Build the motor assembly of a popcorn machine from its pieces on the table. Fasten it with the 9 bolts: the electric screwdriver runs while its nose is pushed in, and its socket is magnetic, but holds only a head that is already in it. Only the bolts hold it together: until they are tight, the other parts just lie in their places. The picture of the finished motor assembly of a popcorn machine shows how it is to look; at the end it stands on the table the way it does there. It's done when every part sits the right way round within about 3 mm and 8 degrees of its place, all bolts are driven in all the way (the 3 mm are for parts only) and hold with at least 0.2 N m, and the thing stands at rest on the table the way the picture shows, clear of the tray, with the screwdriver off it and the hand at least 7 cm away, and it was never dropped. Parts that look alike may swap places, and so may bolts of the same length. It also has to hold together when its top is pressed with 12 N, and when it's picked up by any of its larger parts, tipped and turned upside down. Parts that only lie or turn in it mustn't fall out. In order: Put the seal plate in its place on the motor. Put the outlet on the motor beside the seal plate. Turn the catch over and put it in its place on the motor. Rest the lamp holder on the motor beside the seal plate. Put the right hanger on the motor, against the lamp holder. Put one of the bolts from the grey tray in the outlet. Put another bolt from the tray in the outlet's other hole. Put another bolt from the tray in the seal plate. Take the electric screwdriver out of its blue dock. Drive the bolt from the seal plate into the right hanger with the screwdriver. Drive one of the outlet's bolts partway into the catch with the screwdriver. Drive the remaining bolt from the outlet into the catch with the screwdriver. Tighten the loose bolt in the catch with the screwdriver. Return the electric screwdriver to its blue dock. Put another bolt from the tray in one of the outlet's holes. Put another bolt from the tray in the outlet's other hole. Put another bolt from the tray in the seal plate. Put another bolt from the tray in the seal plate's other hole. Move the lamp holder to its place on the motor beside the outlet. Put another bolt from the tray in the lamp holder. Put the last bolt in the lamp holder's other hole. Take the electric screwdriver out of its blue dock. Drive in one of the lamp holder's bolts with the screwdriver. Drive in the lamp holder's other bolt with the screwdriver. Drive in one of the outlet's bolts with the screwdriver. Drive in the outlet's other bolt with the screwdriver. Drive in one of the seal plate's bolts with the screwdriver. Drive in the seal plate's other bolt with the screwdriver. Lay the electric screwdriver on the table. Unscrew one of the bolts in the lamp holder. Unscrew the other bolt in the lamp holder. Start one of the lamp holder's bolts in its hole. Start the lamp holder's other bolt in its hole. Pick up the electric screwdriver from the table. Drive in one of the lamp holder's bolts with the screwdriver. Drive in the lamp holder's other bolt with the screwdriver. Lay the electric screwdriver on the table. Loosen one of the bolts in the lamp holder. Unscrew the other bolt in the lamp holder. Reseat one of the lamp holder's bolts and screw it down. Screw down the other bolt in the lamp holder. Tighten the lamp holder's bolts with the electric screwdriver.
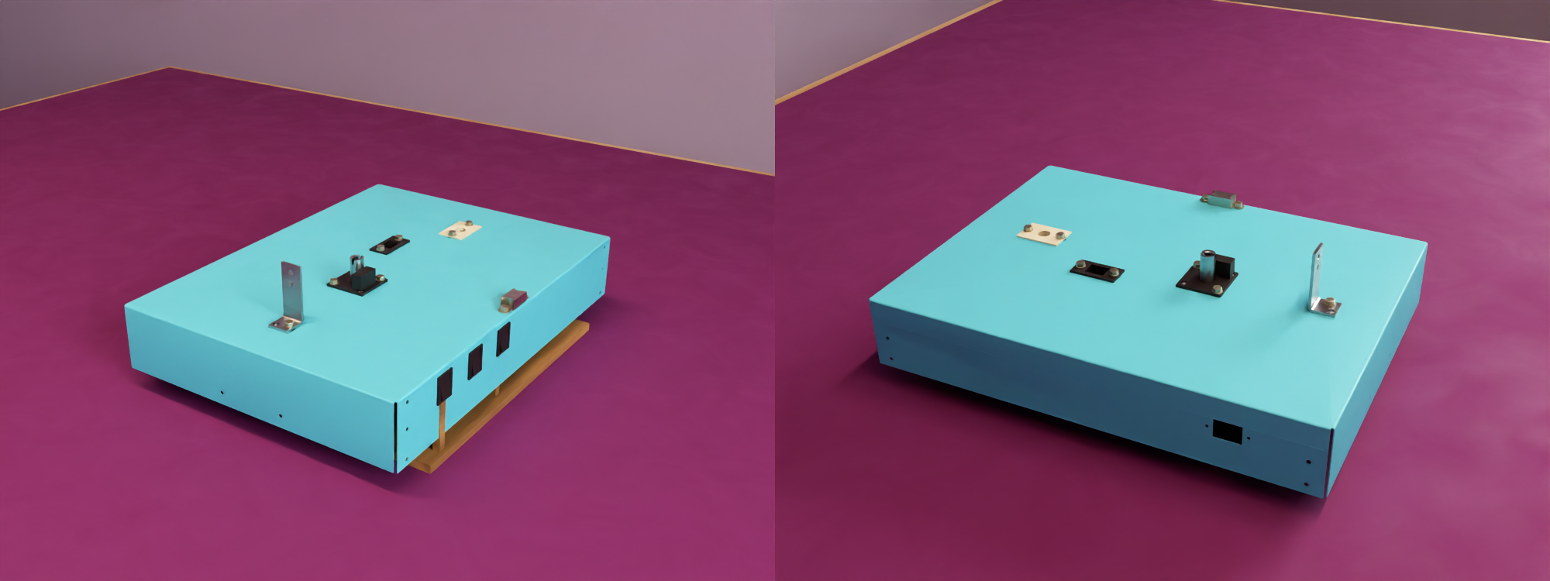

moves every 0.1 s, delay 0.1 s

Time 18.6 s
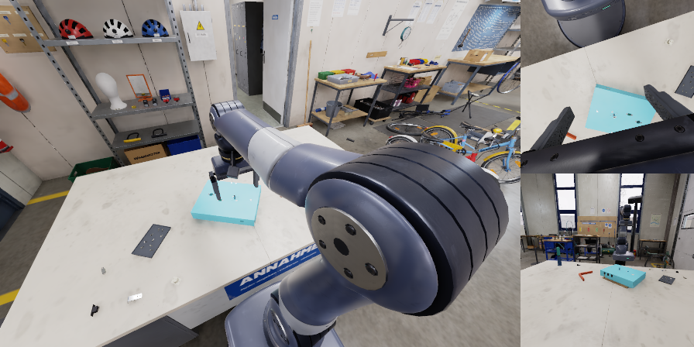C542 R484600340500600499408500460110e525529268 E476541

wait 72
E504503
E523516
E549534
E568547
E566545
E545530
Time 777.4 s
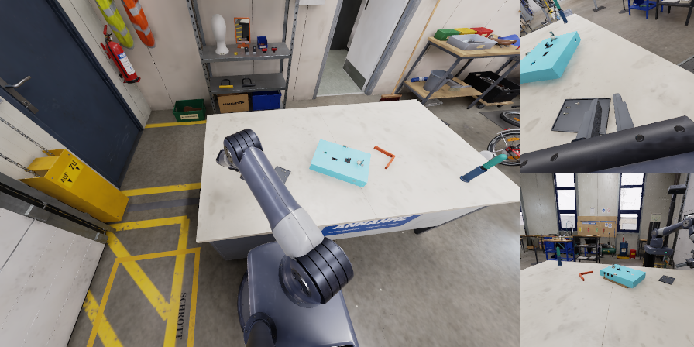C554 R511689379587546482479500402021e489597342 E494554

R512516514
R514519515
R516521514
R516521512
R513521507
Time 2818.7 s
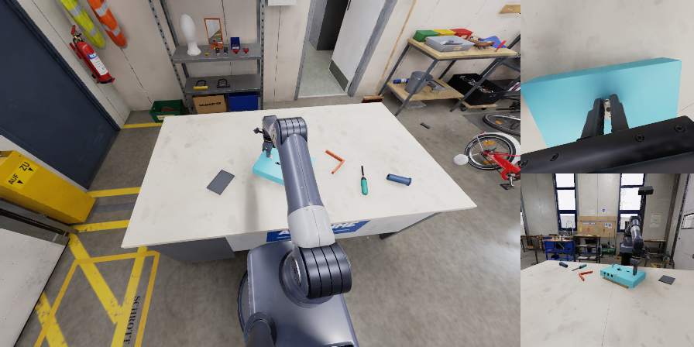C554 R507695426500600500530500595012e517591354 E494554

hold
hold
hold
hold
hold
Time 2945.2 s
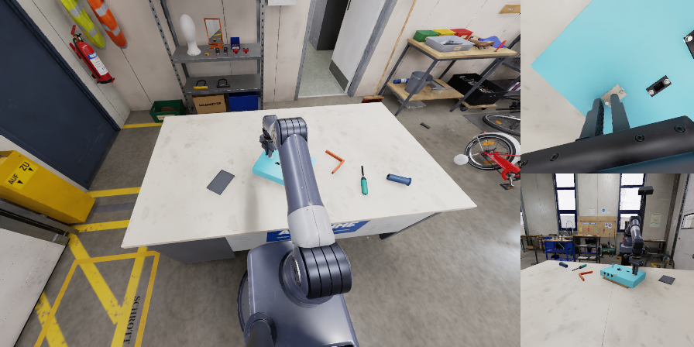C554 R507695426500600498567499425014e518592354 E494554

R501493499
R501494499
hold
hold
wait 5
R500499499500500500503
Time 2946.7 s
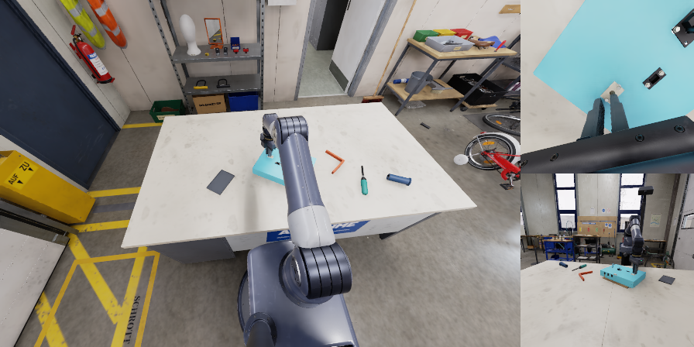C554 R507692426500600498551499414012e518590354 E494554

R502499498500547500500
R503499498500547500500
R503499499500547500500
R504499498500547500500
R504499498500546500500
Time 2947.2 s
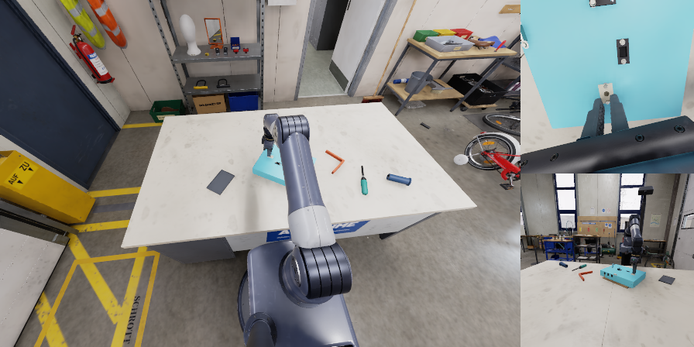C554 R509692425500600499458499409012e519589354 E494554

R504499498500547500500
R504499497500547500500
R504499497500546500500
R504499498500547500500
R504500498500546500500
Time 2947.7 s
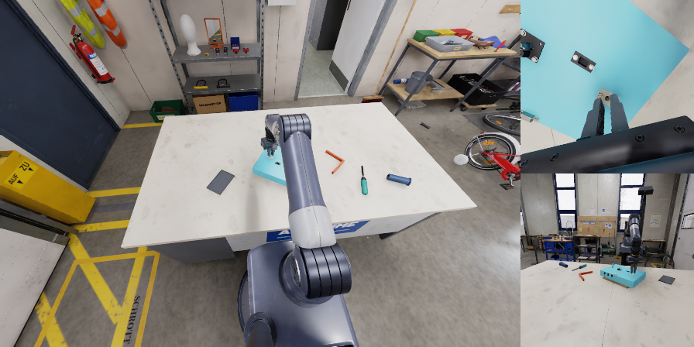C554 R511692424500600499405499468012e519588353 E494554

R504500497500546500500
R505500497500547500500
R505499498500547500500
R504499498501548500500
R503499498501546500500
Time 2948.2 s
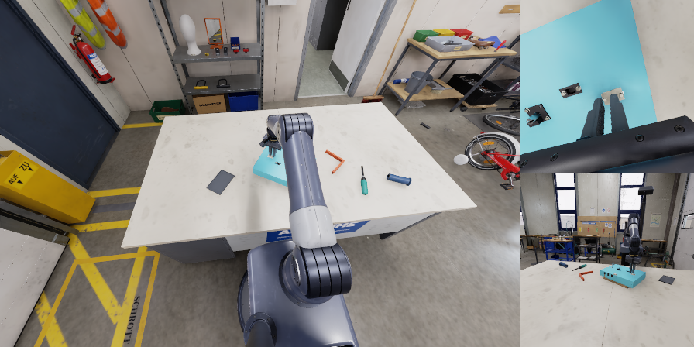C554 R513692423500600500421500562012e521586353 E494554

R502499498500546500500
R501500498500544500500
R501500499500529500500
R500499499500510500500
hold
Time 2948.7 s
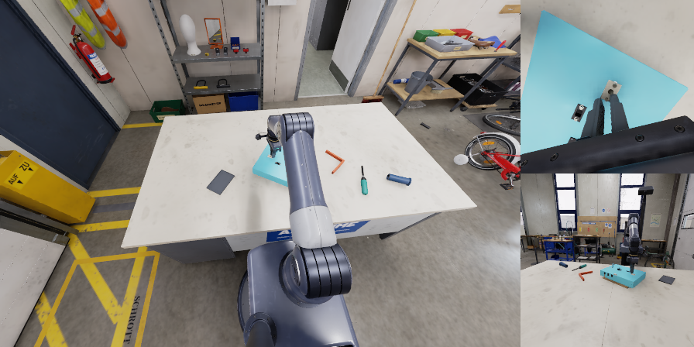C554 R513693423500600500471500596012e521586353 E494554

hold
R501499499
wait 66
R501502500
R501504500500499501500
R500503499
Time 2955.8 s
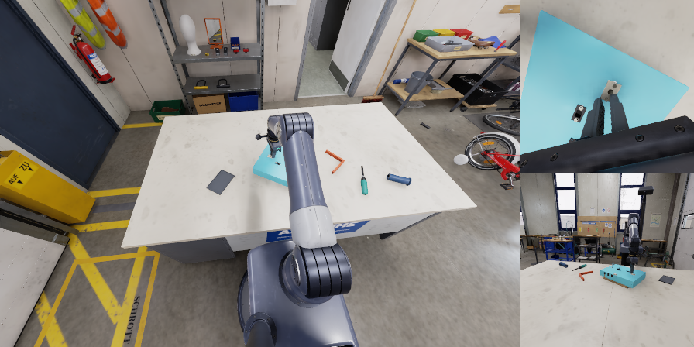C554 R513694423500600500470500595012e521587353 E494554

R500502499501499500500
hold
R501501499500500500500
hold
hold
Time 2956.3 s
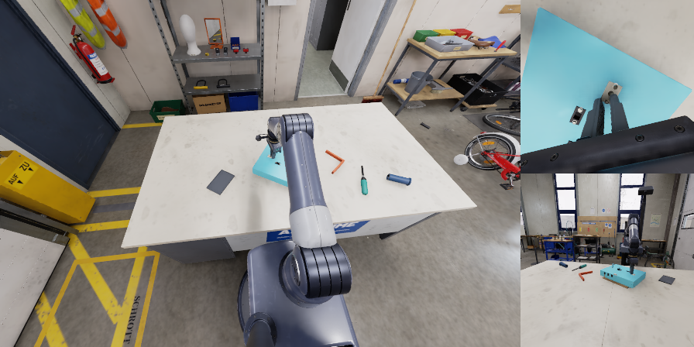C554 R513695423500600500469500595012e521588354 E494554

R500499499
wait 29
R500499500500500500488
hold
hold
hold
hold
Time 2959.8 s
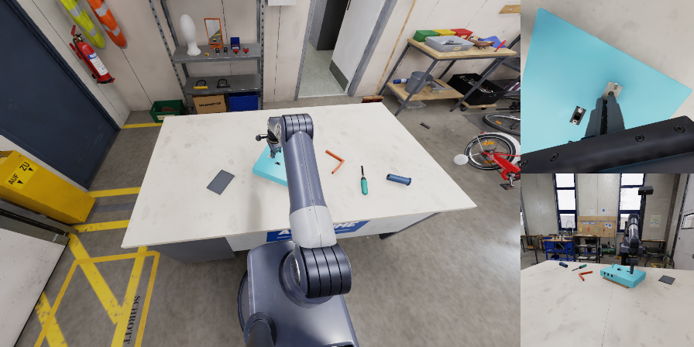C554 R513695423500600500469500595005e521588354 E494554

hold
hold
hold
hold
hold
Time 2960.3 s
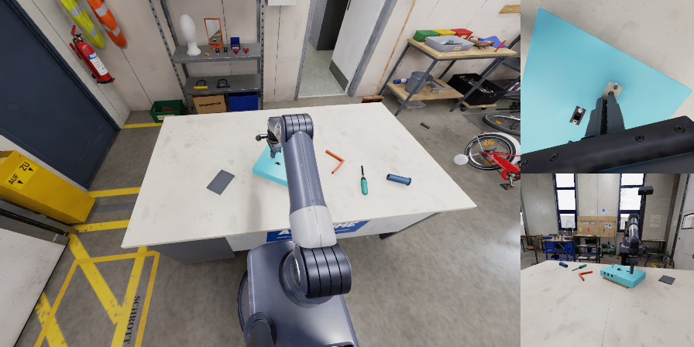C554 R513695423500600500469500595005e521588354 E494554

hold
R500499500501498500500
R500499500501481500500
R500499499500461500500
R500499499500452500500
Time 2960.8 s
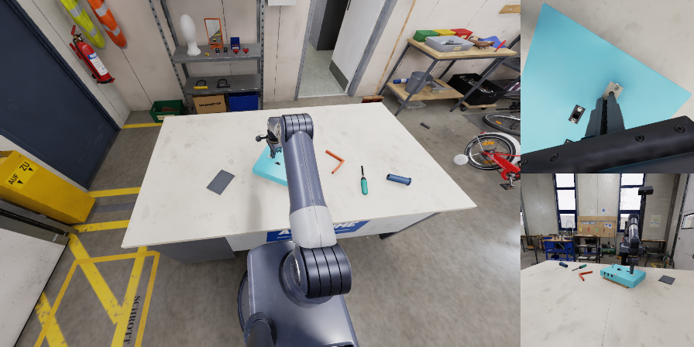C554 R513695423500600500450500587005e521588354 E494554

R500499499500451500500
R500499500500451500500
R500499500500450501500
R500499500500449501500
R501499500500451500500
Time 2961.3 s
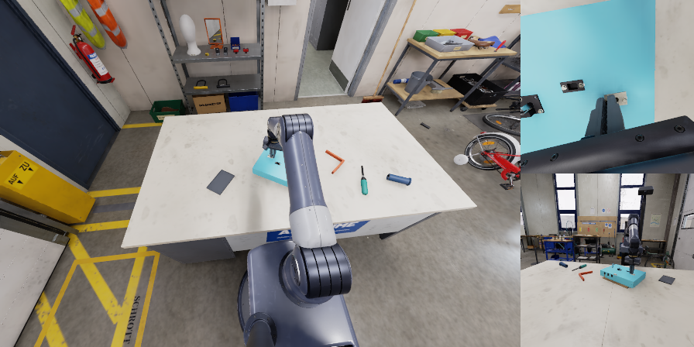C554 R513695423499600499401499510005e521588354 E494554

R501499499500451500500
R501499499501450500500
R501499499501450500500
R501498500500450500500
R501498500500451500500
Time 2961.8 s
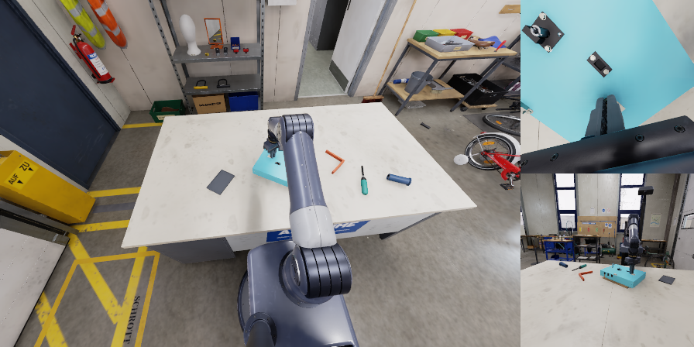C554 R513695423499600499434498425005e521588354 E494554

R501498500501451500500
R501498500501450500500
R501498500501450499500
R501499500501450499500
R502499500500451500500
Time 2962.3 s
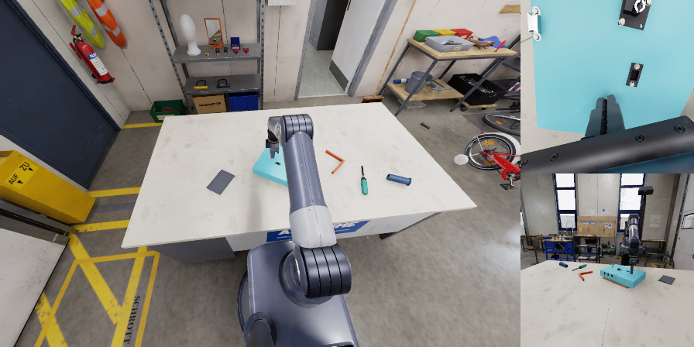C554 R513695423500600498523499403005e521588354 E494554

R502499500500451500500
R501499500501450500500
R501499501501450500500
R501500501501452500500
R501500501501470500500
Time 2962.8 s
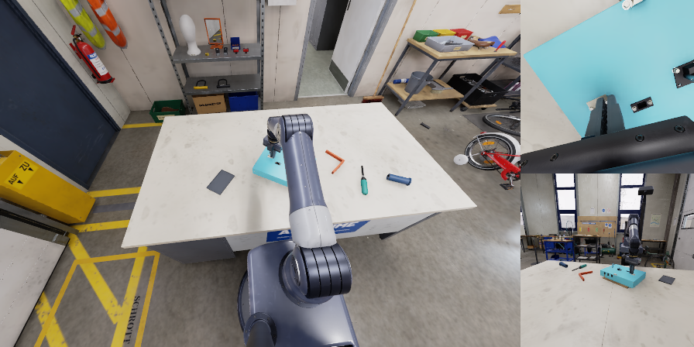C554 R513695423500600498592499462005e521588354 E494554

R501500501501489500500
hold
hold
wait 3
R501500501501501500514
R501500501501501500507
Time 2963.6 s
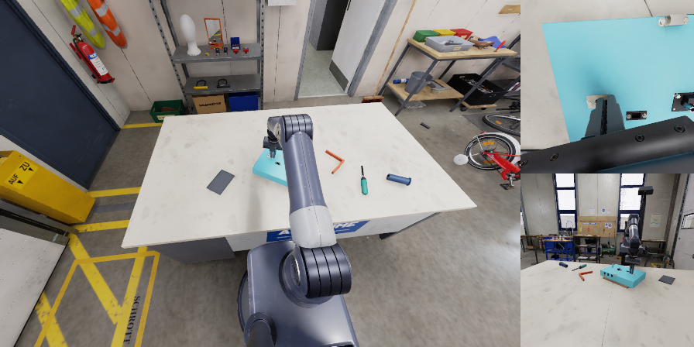C554 R513695423500600498598499480005e521588354 E494554

hold
hold
R500499498500507500500
R500498499500525500500
R500498499500542500500
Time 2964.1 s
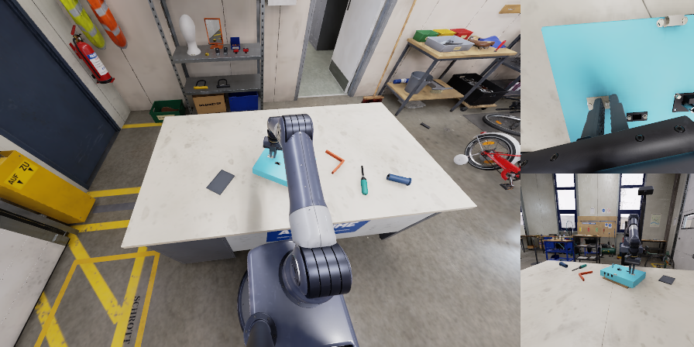C554 R513695423501600499595499470012e521588354 E494554

R501499499500549500500
R501499499500550500500
R501499499500550500500
R501499499500550500500
R500499499500549500500
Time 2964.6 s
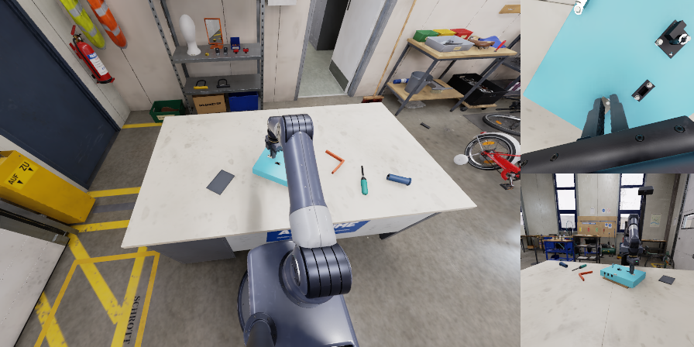C554 R513694423500600498534499406012e521588354 E494554

R500499499500550500500
R500499499500550500500
R501500499500549500500
R500500499500549500500
R500499499500549500500
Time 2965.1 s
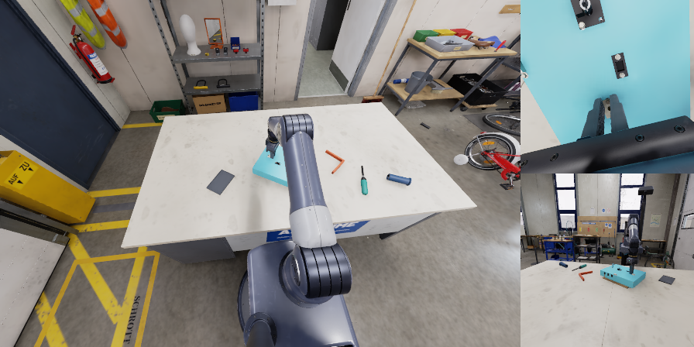C554 R514694423499600499450499413012e521588354 E494554

R500499499500550500500
R500499499500550500500
R500499499500550500500
R500499499500550500500
R500499499500549500500
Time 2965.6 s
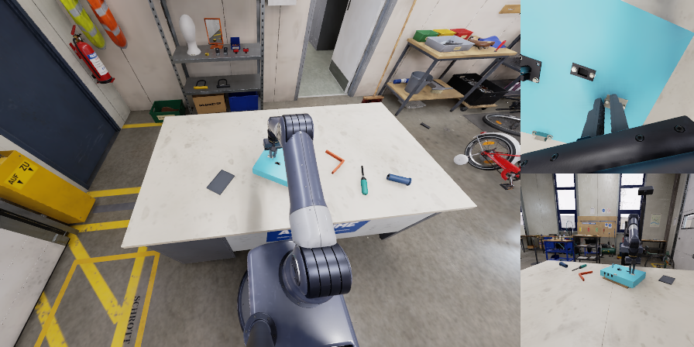C554 R513694423499600499400499500012e521588354 E494554

R500500499500549500500
R501499499500549500500
R501499500500550500500
R501499500500550500500
R501499499500544500500
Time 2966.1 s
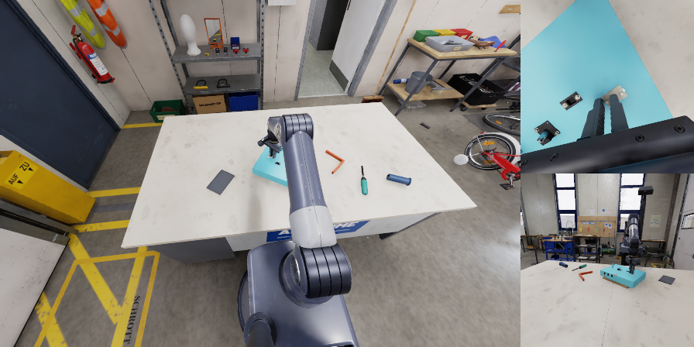C554 R513694423500600500441500581012e521588354 E494554

R501499498501525500500
R501499499
hold
hold
hold
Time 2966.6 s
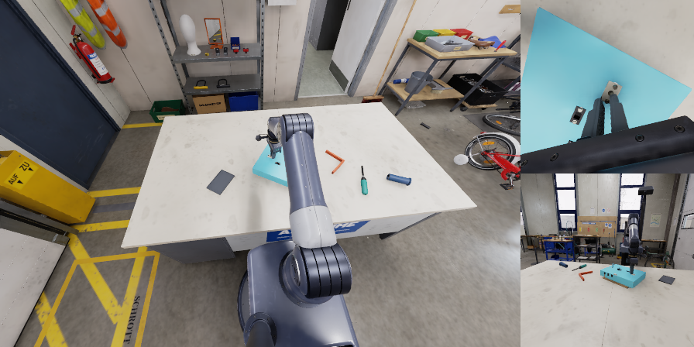C554 R513694423500600500469500595012e521587353 E494554

hold
hold
hold
hold
hold
hold
hold
hold
hold
hold
hold
hold
hold
hold
hold
hold
hold
hold
R500500498
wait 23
R500500499500500500488
hold
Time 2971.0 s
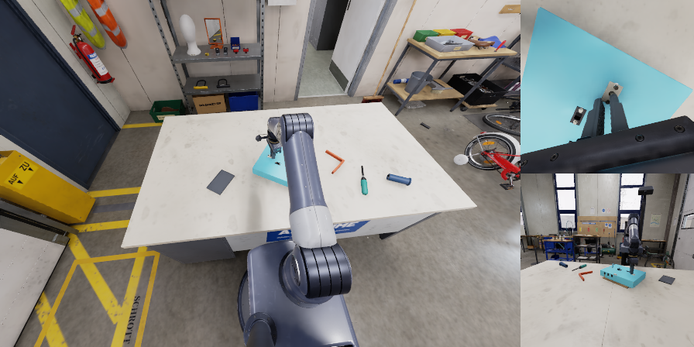C554 R513695423500600500469500595012e521587353 E494554

R500499499
hold
hold
hold
hold
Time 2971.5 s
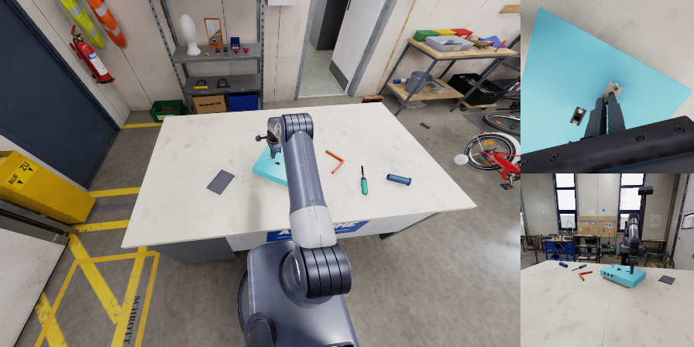C554 R517693421500600500469500595006e524585351 E494554

hold
hold
hold
hold
hold
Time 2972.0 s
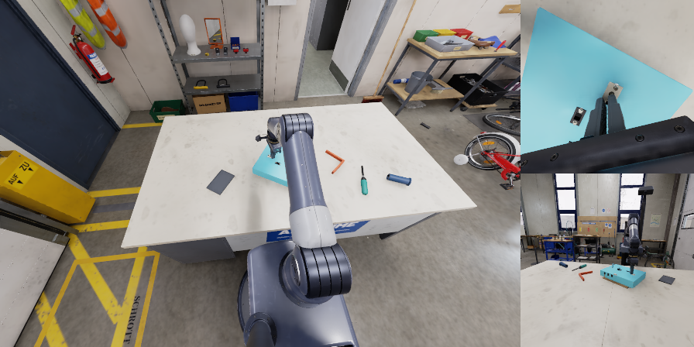C554 R517693421500600500469500595006e524585351 E494554

R500499499500494500500
R500499499500475500500
R500499499500457500500
R501499499499452500500
R501499500499451500500
